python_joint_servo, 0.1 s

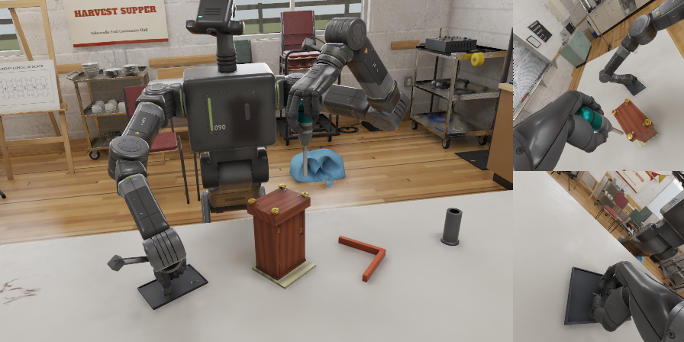R joints 84 14 -107 37 111 -109 -163, 506 -216 6, -7 0 -100, -99 -11 7, 4, tips 17 33 106, 18 61 108, 6 43 74, -10 40 66, -21 39 59. L joints 89 39 -40 100 93 -96 -1, 467 143 378, 4 -4 -100, -50 87 -5, 26, tips 15 -28 124, 23 -69 125, 6 -70 125, -11 -42 56, -22 -42 51. Torso joints 245. Base. Camera 1331 -71 654, -91 10 -40, 13 99 -5
right.servo_j([1.467, 0.244, -1.868, 0.653, 1.941, -1.901, -2.847])
right.gripper.move(0.004)
right.move_thumb(0.017, 0.033, 0.106)
right.move_index(0.018, 0.061, 0.108)
right.move_middle(0.006, 0.043, 0.074)
right.move_ring(-0.010, 0.040, 0.066)
right.move_little(-0.021, 0.039, 0.059)
left.servo_j([1.551, 0.682, -0.703, 1.744, 1.622, -1.680, -0.011])
left.gripper.move(0.026)
left.move_thumb(0.015, -0.028, 0.124)
left.move_index(0.023, -0.069, 0.125)
left.move_middle(0.006, -0.070, 0.125)
left.move_ring(-0.011, -0.042, 0.056)
left.move_little(-0.022, -0.042, 0.051)
torso.move(0.245)
base.move(0.000, 0.000, 0.000)

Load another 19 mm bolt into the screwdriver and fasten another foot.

right.servo_j([1.457, 0.241, -1.868, 0.641, 1.934, -1.895, -2.856])
left.servo_j([1.553, 0.682, -0.703, 1.743, 1.622, -1.681, -0.010])
left.gripper.move(0.011)
left.move_thumb(0.018, -0.054, 0.114)
left.move_index(0.021, -0.055, 0.121)
left.move_middle(0.006, -0.056, 0.120)
left.move_ring(-0.011, -0.043, 0.056)
left.move_little(-0.021, -0.041, 0.052)
